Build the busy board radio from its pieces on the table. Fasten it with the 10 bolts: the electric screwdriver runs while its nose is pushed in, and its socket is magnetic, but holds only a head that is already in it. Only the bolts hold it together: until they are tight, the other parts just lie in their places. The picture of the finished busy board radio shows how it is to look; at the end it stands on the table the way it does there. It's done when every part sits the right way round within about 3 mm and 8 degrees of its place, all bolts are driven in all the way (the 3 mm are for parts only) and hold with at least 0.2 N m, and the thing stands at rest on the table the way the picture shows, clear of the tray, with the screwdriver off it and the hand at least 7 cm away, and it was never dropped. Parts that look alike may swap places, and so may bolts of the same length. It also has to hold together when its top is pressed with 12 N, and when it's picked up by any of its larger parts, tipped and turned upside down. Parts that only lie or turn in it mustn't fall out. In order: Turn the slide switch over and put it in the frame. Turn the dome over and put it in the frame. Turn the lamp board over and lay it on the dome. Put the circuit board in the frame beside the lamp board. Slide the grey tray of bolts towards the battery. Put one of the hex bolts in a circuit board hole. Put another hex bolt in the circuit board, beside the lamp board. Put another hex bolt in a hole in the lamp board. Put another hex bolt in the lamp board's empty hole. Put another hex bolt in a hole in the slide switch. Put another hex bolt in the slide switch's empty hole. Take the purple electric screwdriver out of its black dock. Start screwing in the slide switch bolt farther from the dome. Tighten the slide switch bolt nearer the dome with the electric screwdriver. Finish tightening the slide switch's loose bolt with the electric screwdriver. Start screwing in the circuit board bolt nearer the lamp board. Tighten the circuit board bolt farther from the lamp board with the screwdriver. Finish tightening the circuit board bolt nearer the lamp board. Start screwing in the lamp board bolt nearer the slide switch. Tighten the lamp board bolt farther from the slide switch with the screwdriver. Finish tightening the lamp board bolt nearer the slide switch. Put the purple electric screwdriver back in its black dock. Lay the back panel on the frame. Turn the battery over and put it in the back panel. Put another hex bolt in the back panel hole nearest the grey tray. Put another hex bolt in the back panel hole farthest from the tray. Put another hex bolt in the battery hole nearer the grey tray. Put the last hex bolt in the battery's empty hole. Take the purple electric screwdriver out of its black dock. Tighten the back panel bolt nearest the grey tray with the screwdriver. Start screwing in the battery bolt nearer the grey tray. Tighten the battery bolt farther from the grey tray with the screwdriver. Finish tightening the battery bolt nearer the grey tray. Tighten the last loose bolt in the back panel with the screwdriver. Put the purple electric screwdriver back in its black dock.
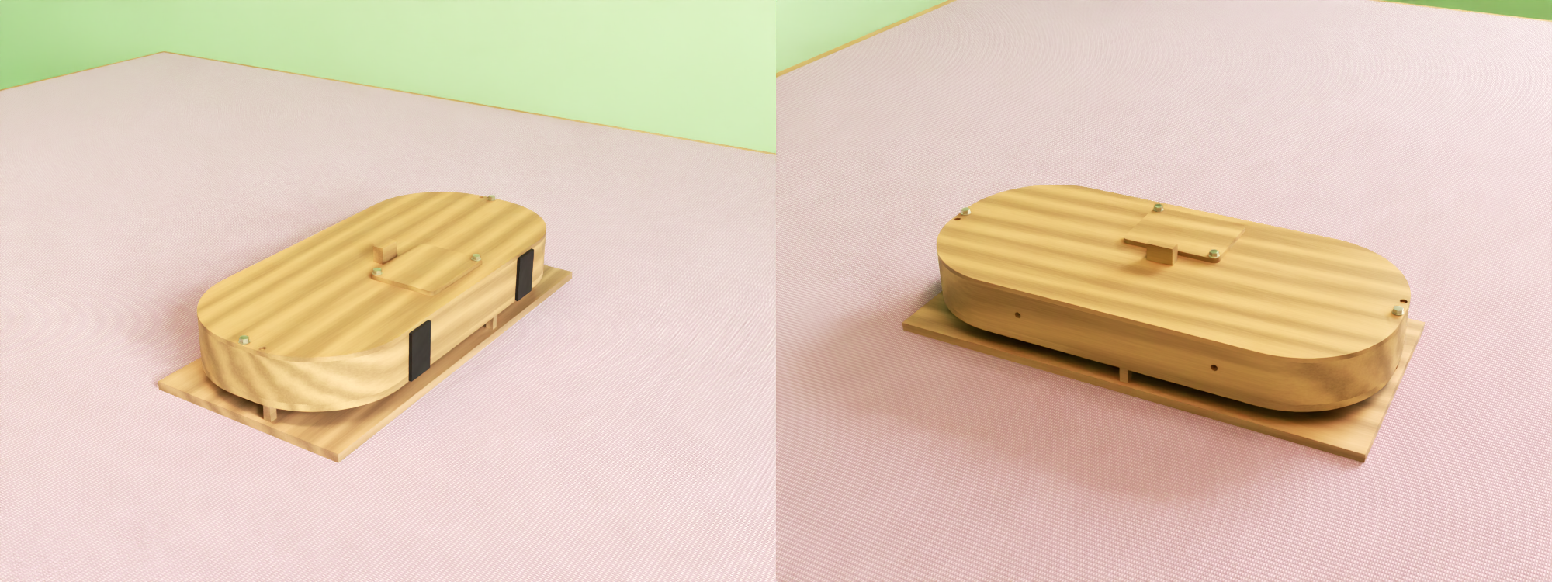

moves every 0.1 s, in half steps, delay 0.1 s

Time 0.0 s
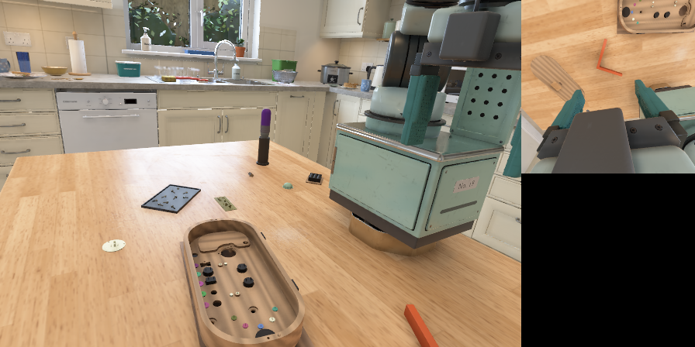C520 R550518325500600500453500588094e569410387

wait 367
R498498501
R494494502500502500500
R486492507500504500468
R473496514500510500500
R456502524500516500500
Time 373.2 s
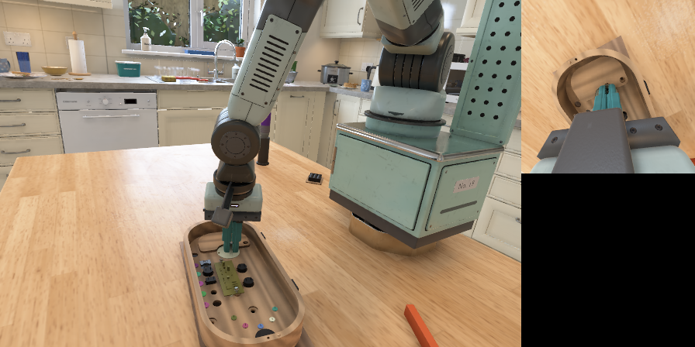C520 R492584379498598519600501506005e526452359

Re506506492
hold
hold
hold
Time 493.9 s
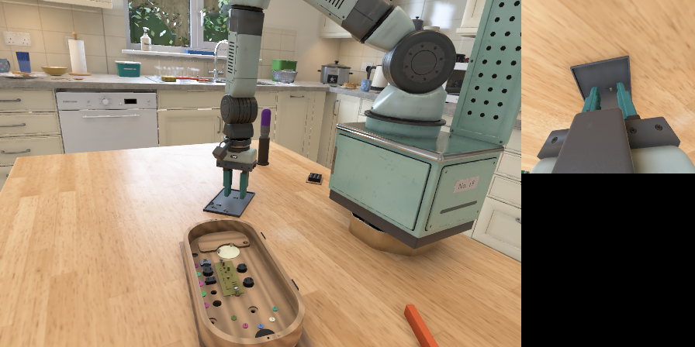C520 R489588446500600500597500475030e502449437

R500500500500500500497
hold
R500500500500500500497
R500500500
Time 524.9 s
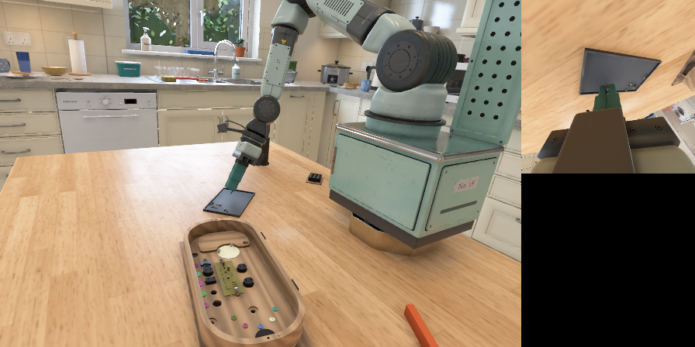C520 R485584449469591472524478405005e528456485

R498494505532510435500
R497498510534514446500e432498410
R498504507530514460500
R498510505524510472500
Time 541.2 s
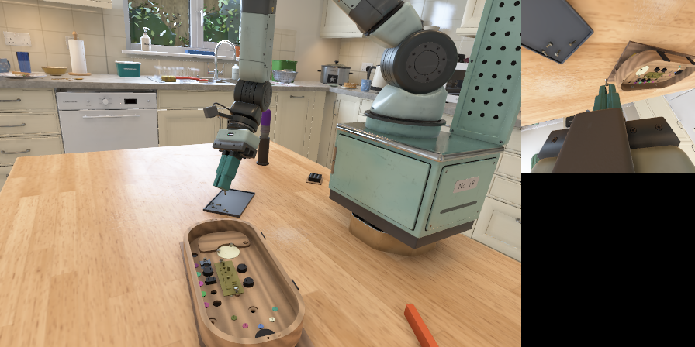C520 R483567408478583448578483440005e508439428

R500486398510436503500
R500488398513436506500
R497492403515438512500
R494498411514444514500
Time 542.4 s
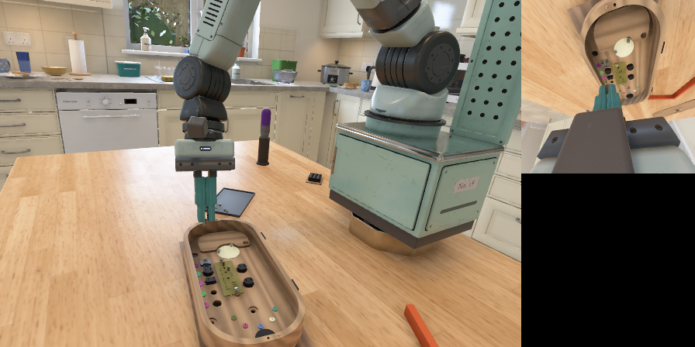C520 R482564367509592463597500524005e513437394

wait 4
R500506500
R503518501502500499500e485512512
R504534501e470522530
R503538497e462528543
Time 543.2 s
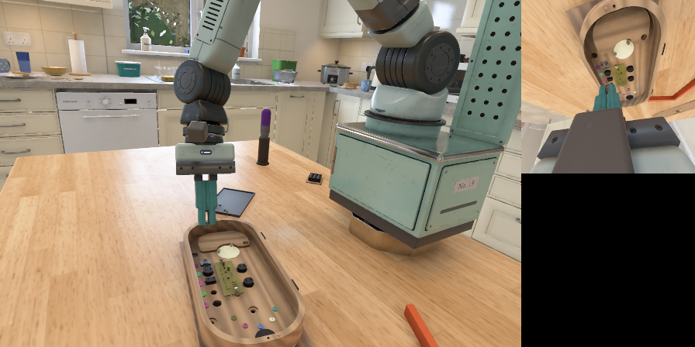C520 R482566367509593463597500524005e512438395

R501536491e464530547
R499520490498500501500
R498508494
R499502498498500501500
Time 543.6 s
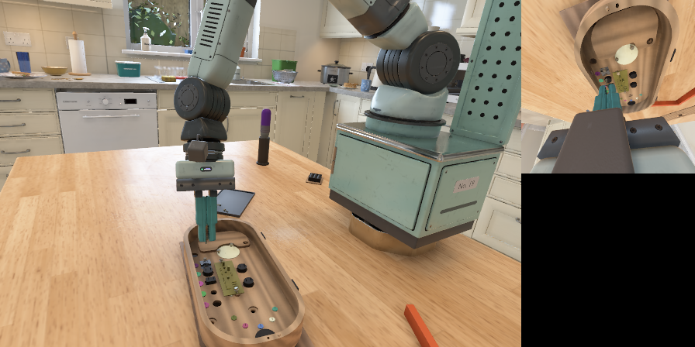C520 R482573366509592463597500524005e506443403

hold
hold
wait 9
R501502496
R502506493
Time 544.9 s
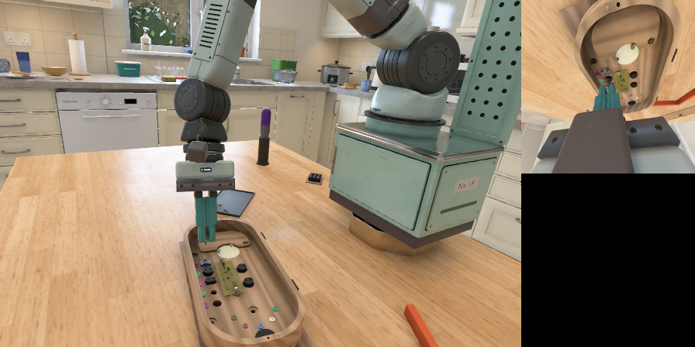C520 R482573365509592462597500524005e505444403

R504514486
R503520480
R503524480
R503526484
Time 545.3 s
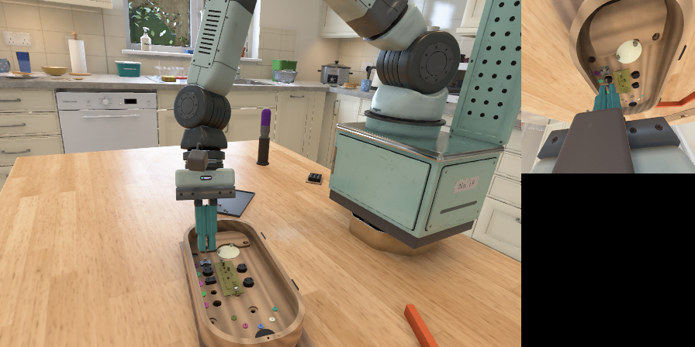C520 R483576362509592462597500524005e504446402

R500522494
R499516498
R500508500
hold
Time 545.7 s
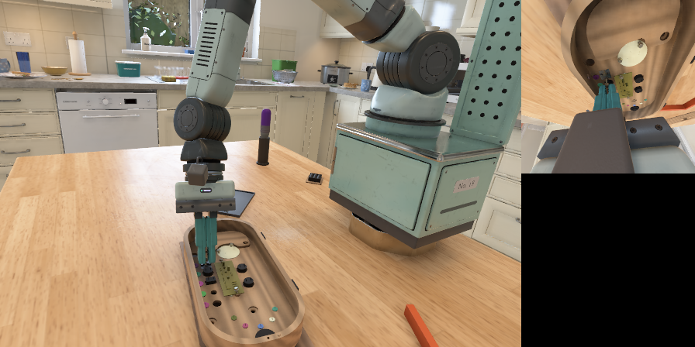C520 R483580361509592462597500524005e502450401

hold
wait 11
R502504499
R502508499
hold
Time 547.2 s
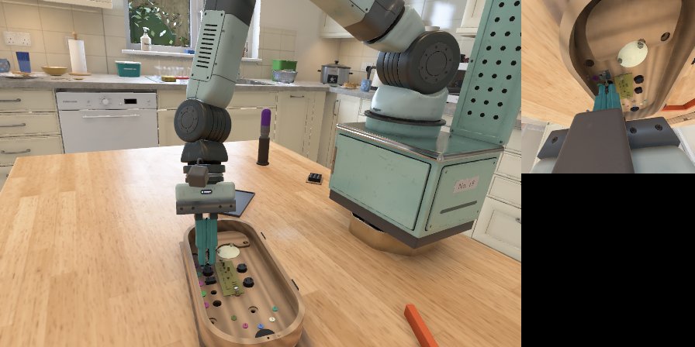C520 R483581361509592462597500524005e501450401

R500504500
R500504500
hold
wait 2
R499502498
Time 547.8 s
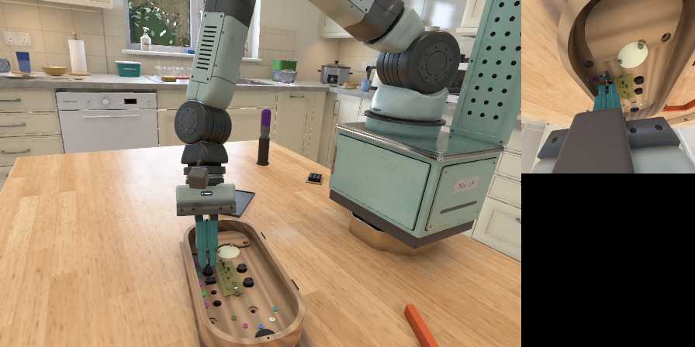C520 R483581361509592462597500524005e501451402

R501502497497500499500
R500502500488500496500
R499500504479500495500
R498498505472500493500
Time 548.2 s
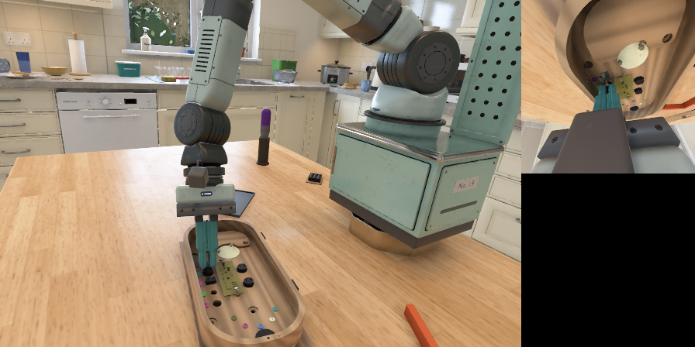C520 R483581361511590458597500524005e500452404

R499498503473500495500
R497500503482500496500
hold
R500504500
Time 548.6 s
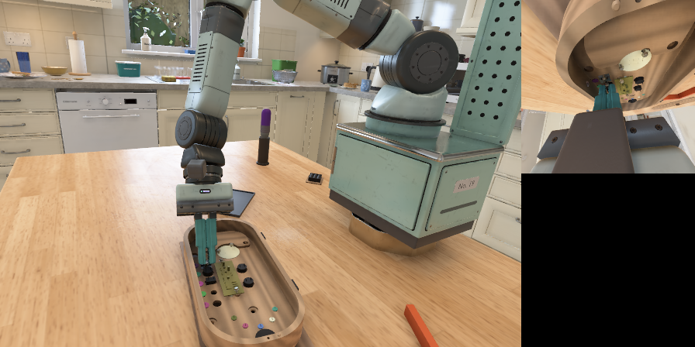C520 R483581361514582444597500524005e495458419

hold
R500504500
hold
R500504500
hold
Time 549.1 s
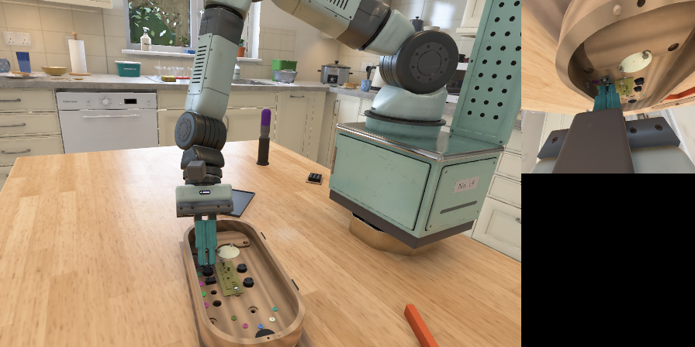C520 R483582361514582444597500524005e495459419

hold
hold
R500502500
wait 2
R502504499
R501504502
hold
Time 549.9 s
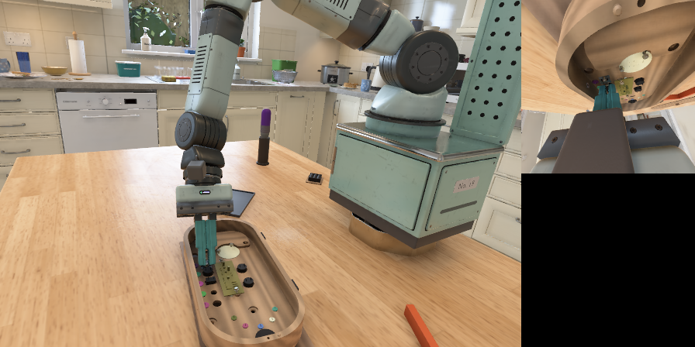C520 R483582361514582444597500524005e495459419

R501502502
R499502503
hold
R498504501
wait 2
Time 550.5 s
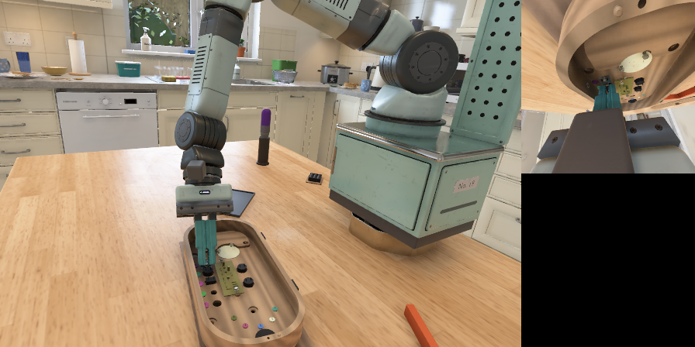C520 R483582361514582444597500524005e495459419

R500502500
hold
hold
hold
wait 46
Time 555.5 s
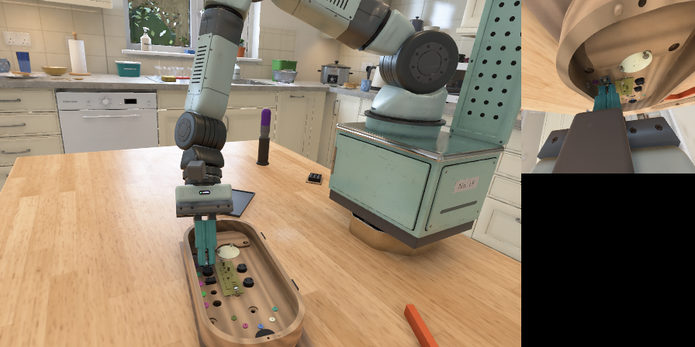C520 R483582361514582444597500524005e495459419

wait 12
R501502502500500500490
hold
R501500502500500500514
R501500502503500501503
hold
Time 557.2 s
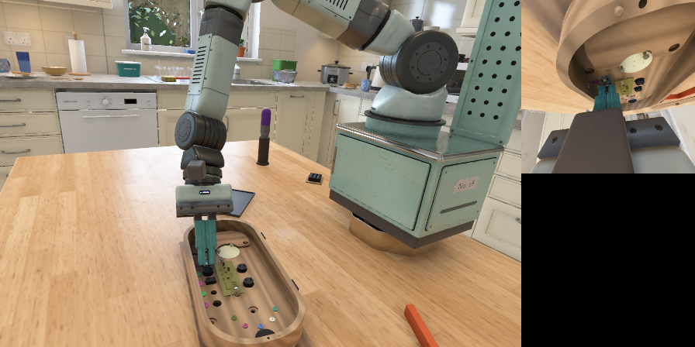C520 R483582361514582444597500524005e495459420

hold
R500498500500500500506
hold
hold
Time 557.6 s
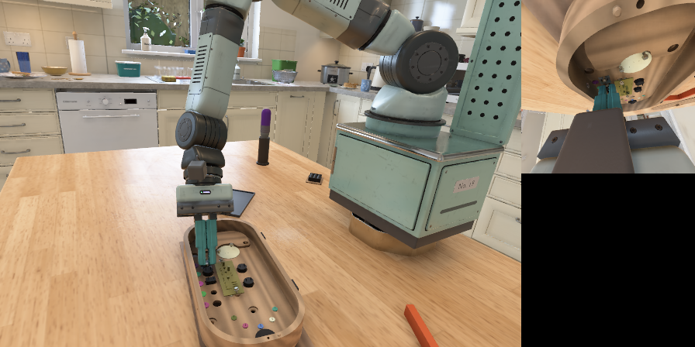C520 R483582362513582445597500524008e495458419

hold
hold
R499494498
R497488499
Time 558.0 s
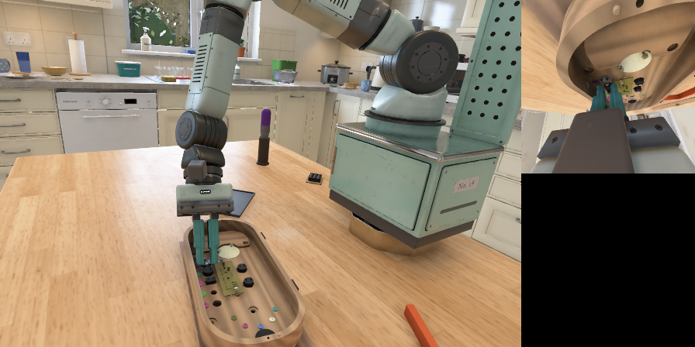C520 R483581362513582445597500524012e495458419

R498472501
R501458502
R502442506
R504438518501498502540
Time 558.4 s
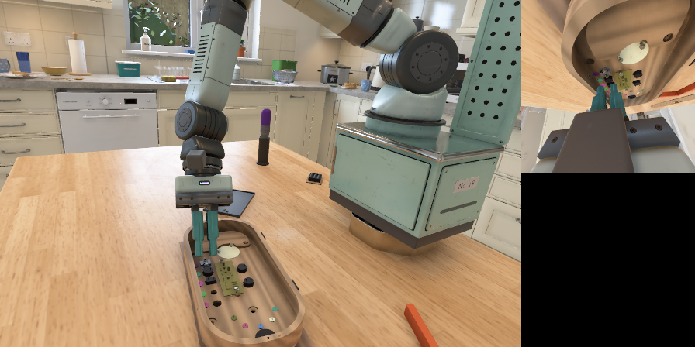C520 R483576362513582445597501524012e498453419

R505442537502498506540
R509450556501498508540
R511462579502496512540
R512472593503494514532
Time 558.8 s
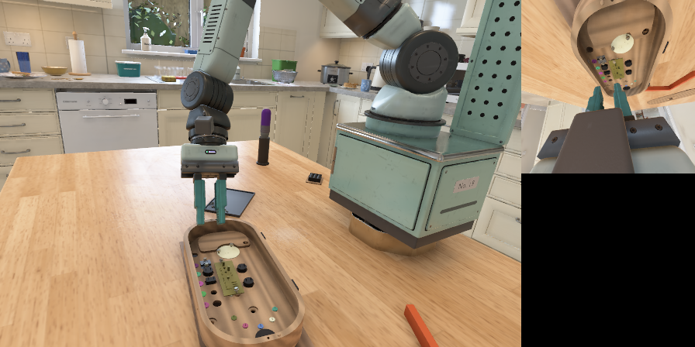C520 R484564369511583445597504525030e505442422

R513476602505494515500
R514476605505494515500
R515476607507494514500
R514474610507494514500
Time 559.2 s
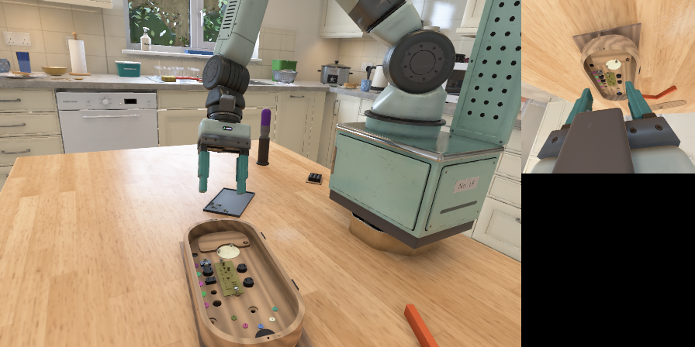C520 R487559389504585448595514529062e513434435

R516474609508494512500
R516472611510494511500
R515472607510494511500
R516472609510494511500
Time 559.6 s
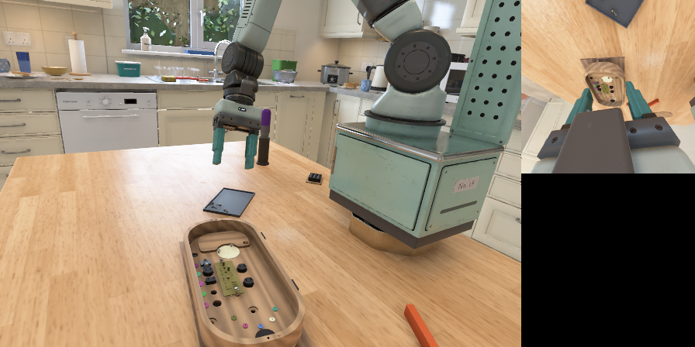C520 R490553412497588453592521534062e524426443

R515474614512494509500
R516476611513494508500
R518476610515496505500
R519474612515496505500
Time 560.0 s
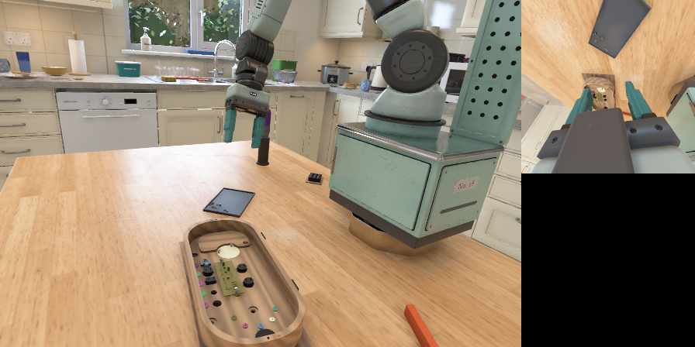C520 R493548434493591460588524540062e533421447

R516476609515494505500
R515478607514494504500
R516478609516496503500
R517478608515496501500
